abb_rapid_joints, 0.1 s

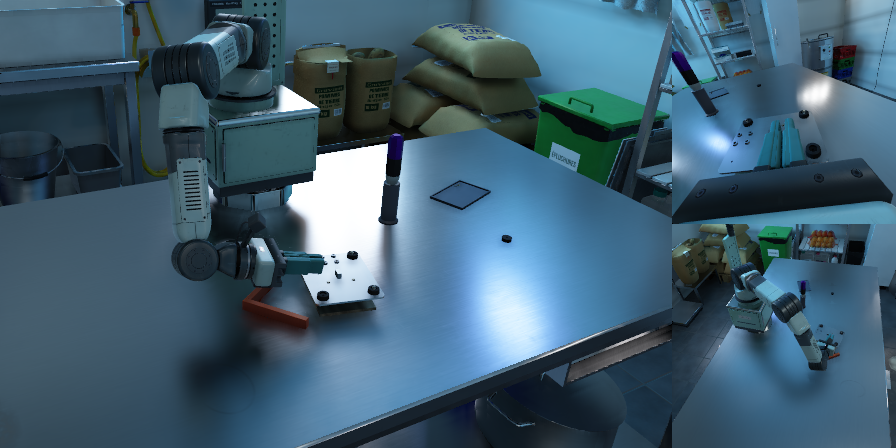R joints 39 80 11 77 58 82 25, 495 -94 89, 20 96 -18, 98 -20 0, 6. Camera 1450 -645 749, -75 47 -46, 50 86 6
MoveAbsJ [38.9,80.1,11.0,77.1,58.3,81.6,25.4], vmax, fine, tool0;
g_MoveTo 6.1;

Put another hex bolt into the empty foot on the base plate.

MoveAbsJ [39.0,80.7,10.9,76.6,58.2,81.6,25.4], vmax, fine, tool0;
g_MoveTo 0.0;
